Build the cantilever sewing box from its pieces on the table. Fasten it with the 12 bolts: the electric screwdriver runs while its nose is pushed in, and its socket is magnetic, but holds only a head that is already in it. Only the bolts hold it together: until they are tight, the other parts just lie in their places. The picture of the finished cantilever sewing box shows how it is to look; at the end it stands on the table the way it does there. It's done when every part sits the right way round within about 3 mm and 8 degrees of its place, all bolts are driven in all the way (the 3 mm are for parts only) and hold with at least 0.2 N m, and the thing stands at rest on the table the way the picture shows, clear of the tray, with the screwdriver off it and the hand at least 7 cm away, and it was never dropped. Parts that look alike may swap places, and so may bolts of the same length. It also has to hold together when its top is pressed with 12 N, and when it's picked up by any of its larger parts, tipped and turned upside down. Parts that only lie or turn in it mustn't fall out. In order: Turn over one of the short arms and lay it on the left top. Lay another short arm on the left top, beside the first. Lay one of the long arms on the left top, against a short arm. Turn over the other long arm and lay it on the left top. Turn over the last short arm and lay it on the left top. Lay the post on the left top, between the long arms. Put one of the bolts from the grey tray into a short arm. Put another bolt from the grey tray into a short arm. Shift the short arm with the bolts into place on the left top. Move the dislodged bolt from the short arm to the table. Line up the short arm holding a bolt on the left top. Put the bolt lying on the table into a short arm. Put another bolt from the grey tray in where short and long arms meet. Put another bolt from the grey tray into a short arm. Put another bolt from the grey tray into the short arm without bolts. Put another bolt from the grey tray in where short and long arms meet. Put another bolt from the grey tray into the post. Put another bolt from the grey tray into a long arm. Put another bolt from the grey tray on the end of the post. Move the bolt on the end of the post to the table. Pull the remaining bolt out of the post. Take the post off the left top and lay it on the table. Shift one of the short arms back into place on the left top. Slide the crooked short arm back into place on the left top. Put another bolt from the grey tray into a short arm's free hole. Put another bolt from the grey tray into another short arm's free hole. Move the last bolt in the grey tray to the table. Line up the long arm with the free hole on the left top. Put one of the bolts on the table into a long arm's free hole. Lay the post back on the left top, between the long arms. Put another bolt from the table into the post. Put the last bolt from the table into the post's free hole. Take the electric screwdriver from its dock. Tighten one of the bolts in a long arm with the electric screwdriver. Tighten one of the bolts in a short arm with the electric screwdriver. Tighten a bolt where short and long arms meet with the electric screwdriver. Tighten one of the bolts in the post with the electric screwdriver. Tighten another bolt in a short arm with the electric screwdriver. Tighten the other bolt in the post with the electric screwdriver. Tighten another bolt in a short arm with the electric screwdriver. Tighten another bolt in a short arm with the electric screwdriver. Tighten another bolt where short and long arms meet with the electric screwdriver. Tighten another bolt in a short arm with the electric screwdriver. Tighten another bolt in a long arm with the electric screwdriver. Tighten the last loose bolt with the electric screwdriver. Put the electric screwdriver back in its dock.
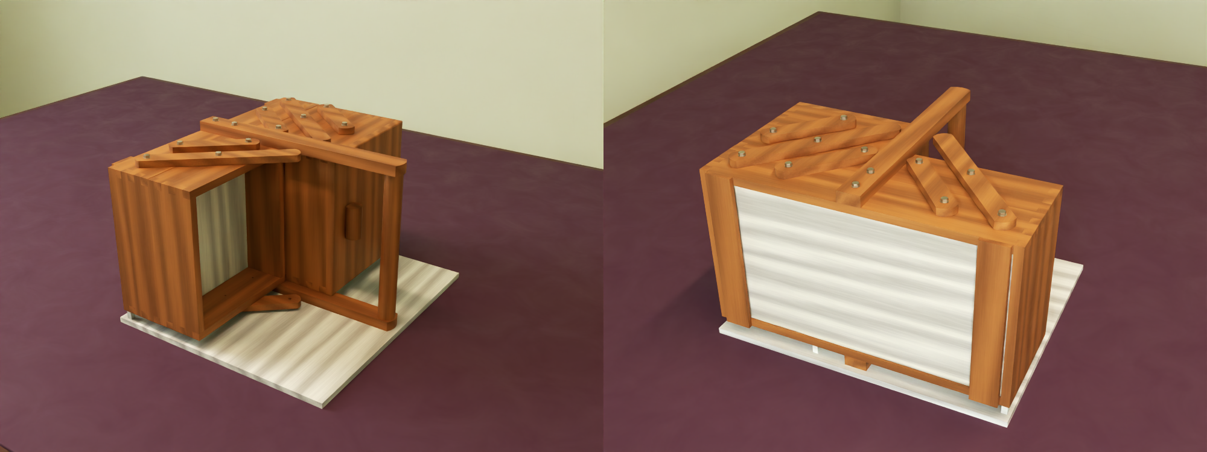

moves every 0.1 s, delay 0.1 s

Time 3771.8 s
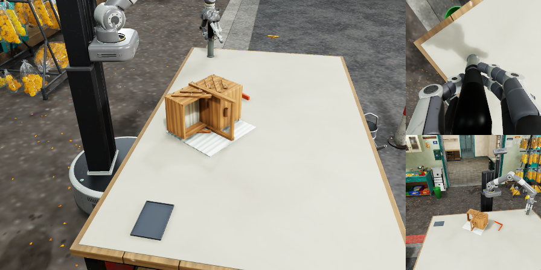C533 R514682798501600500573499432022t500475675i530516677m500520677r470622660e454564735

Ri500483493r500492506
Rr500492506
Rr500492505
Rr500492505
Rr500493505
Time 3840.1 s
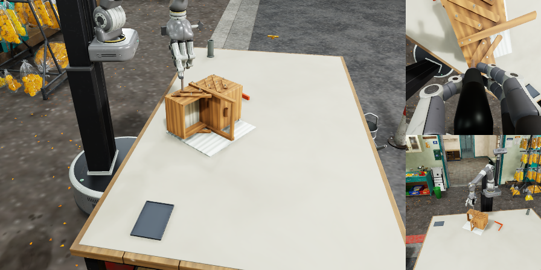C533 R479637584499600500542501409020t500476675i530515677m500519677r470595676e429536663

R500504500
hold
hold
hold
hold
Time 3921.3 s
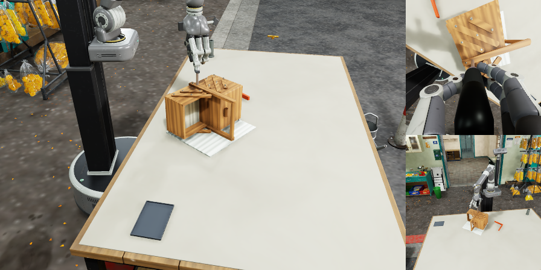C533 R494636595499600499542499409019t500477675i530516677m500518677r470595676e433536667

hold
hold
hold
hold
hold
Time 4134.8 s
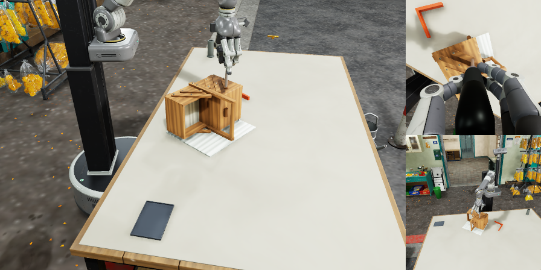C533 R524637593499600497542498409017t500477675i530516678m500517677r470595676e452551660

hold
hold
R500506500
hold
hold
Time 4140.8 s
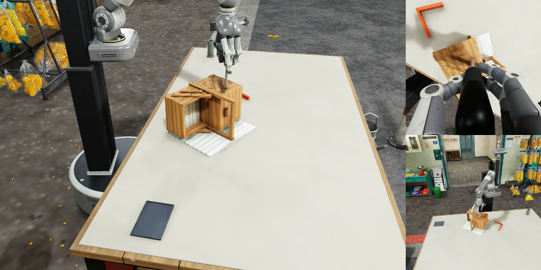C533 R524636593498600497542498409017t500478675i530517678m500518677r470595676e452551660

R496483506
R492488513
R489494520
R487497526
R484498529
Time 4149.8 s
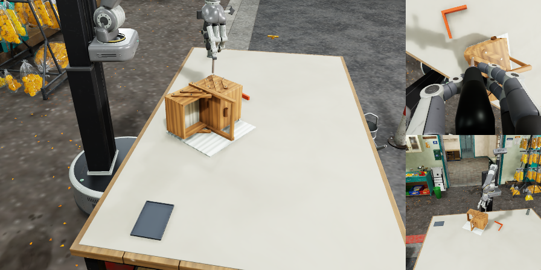C533 R511633619498600498542499409017t500478675i530517678m500517677r470595676e435536676

R501502501
R499501501
R500501500
R500502500
hold
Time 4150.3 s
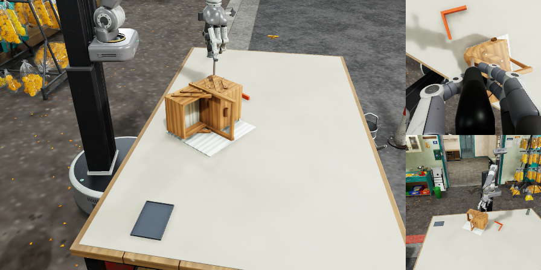C533 R512634619498600498542499409017t500478675i530517678m500517677r470595676e436536676

hold
R500501500
hold
Ri500482492
R500500500
hold
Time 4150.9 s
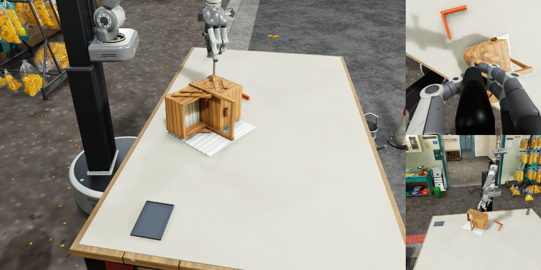C533 R512635619499600498542499409017t500478675i530517678m500517677r470595676e436536676

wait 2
R500501500
R500502500
R500503500
R500504500
hold
R500503500
R500504500
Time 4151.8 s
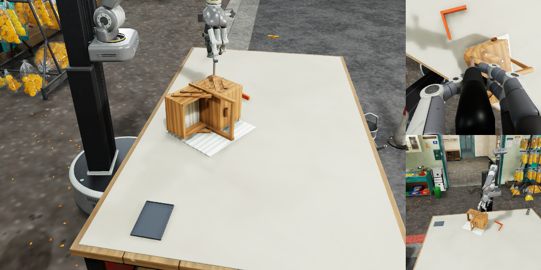C533 R512635619499600498542499409017t500478675i530517678m500517677r470595676e437536676

hold
R500504501
R500504501
R500505500
hold
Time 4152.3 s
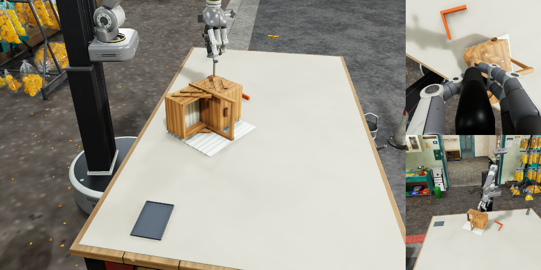C533 R512636619499600498542499409017t500478675i530517678m500517677r470595676e437536676

hold
hold
R500505501
hold
hold
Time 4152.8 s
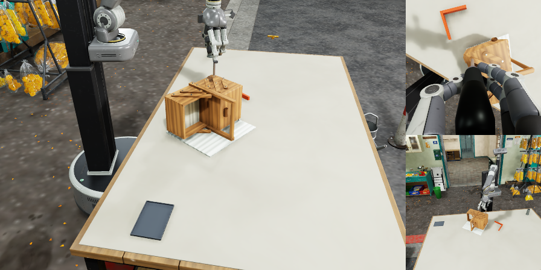C533 R512636619499600498542499409017t500478675i530517678m500517677r470595676e437537676

hold
hold
hold
R500505500
hold
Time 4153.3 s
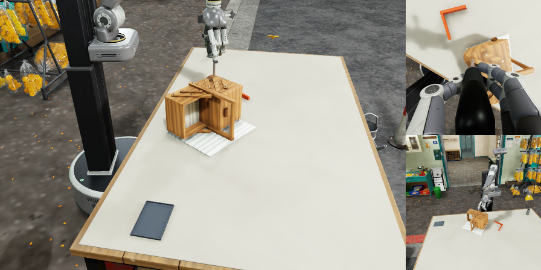C533 R512636619499600498542498409017t500478675i530517678m500517677r470595676e437537676

hold
hold
hold
hold
hold
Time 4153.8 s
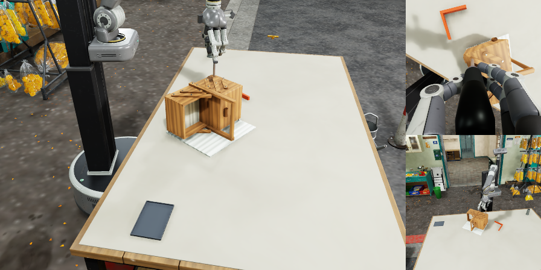C533 R512637619499600498542499409017t500478675i530517678m500517677r470595676e437537676

R500505500
hold
hold
hold
hold
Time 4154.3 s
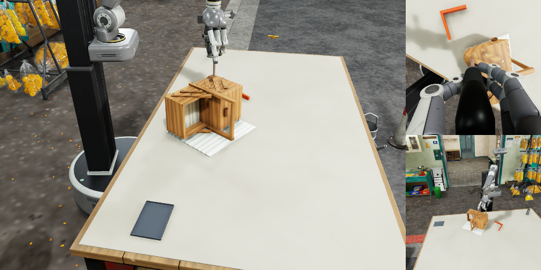C533 R512637619499600498542499409017t500478675i530517678m500517677r470595676e437537676

hold
hold
hold
R500505501
hold
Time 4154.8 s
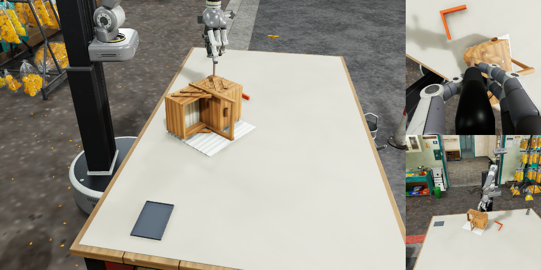C533 R512637619499600498542499409017t500478675i530517678m500517677r470595676e437537676

hold
hold
hold
hold
hold
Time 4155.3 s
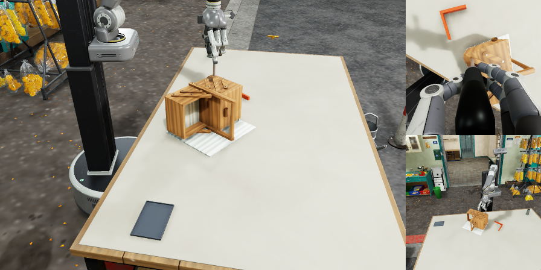C533 R512637619499600498542498409017t500478675i530517678m500517677r470595676e437537676

hold
R501505500
hold
hold
R500504500
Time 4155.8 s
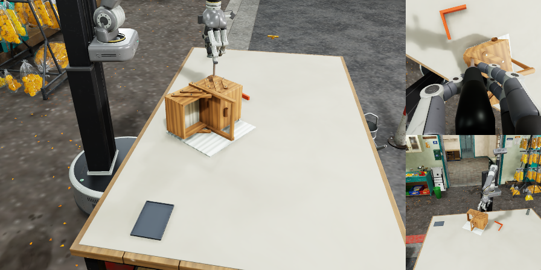C533 R512637619499600498542499409017t500478675i530517678m500517677r470595676e437537676

hold
R500505500
hold
hold
hold
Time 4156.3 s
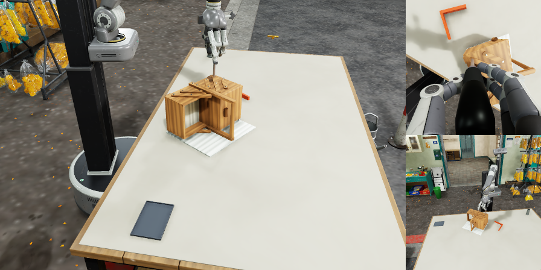C533 R512637619499600498542499409016t500478675i530517678m500517677r470595676e437537675

Ri500482493
hold
hold
hold
hold
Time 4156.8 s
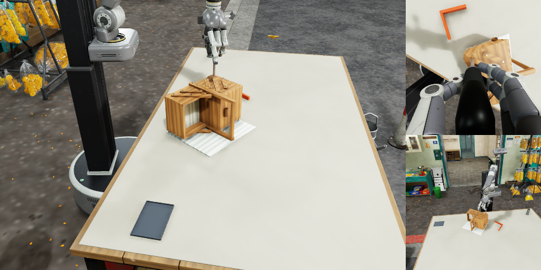C533 R512637619499600498542499409016t500478675i530517678m500517677r470595676e437537675

R500505501
hold
hold
hold
hold
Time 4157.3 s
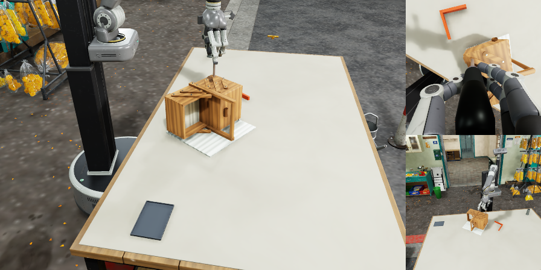C533 R512638619499600498542498409016t500478675i530517678m500517677r470595676e437537676

hold
hold
hold
hold
hold
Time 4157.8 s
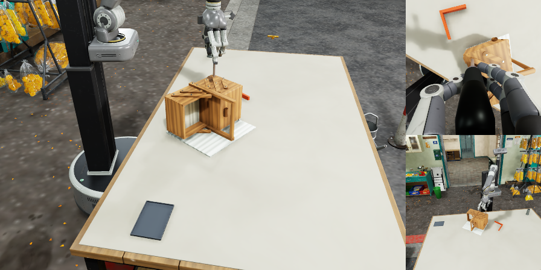C533 R512638619499600498542498409016t500478675i530517678m500517677r470595676e437537676

hold
hold
hold
hold
hold
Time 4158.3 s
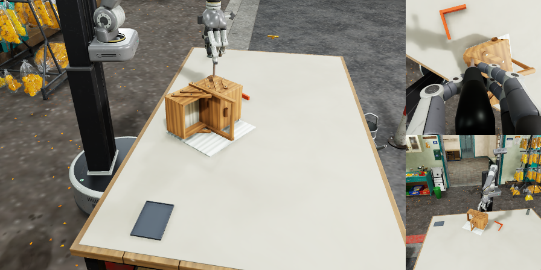C533 R512638619499600498542498409016t500478675i530517678m500517677r470595676e437537676

hold
hold
hold
hold
hold
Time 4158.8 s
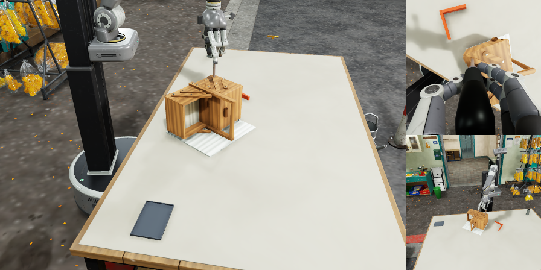C533 R512638619499600498542498409016t500478675i530517678m500517677r470595676e437537676

hold
hold
hold
hold
hold
